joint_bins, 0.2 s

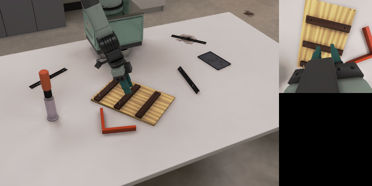R joints 43 54 29 118 -18 10 -67, 424 -99 75, 17 29 -94, 86 -51 0, 34. Camera 1382 -508 884, -70 34 -63, 42 91 2

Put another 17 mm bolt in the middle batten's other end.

97 118 119 137 125 125 135 93
